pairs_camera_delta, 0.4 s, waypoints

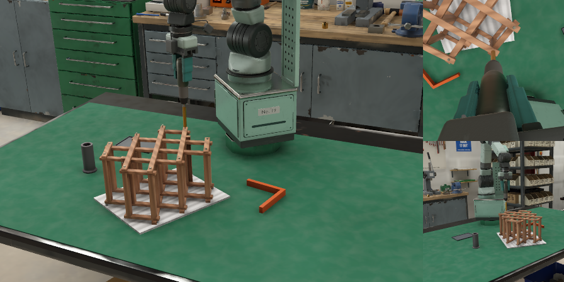R -85 -195 1857, 2 92 39, -61 -29 73, 34. Camera 896, -3 -92 -40

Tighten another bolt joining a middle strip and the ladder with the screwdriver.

position x=+0 y=+3 z=+1 rotation rx=-0.1 ry=+0.0 rz=+0.0 grip=-34
